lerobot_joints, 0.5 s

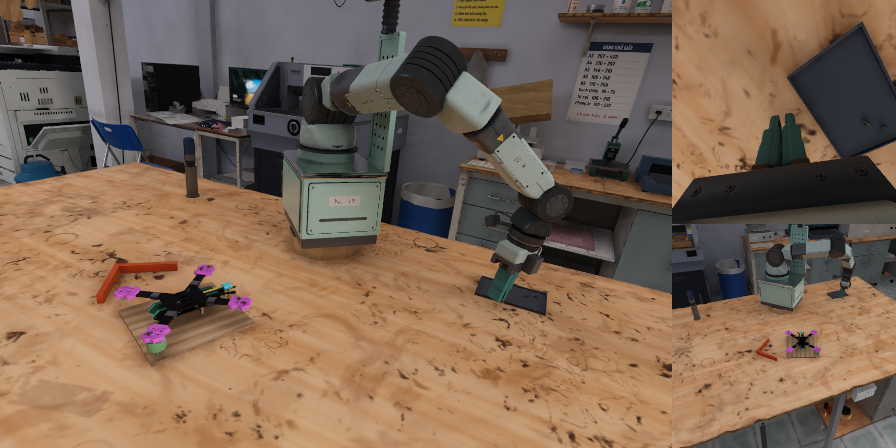R joints -96 74 48 91 -66 60 61, -282 368 797, 16 -9 -98, -93 -34 -12, 6. Camera 286 953 1220, -29 -88 -37, -96 29 7
{"j1.pos": -96.1, "j2.pos": 74.4, "j3.pos": 48.5, "j4.pos": 90.8, "j5.pos": -65.6, "j6.pos": 59.6, "j7.pos": 61.4, "grip.pos": 6}

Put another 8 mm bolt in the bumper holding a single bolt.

{"j1.pos": -88.9, "j2.pos": 70.2, "j3.pos": 43.7, "j4.pos": 98.5, "j5.pos": -68.1, "j6.pos": 65.6, "j7.pos": 49.9, "grip.pos": 0}
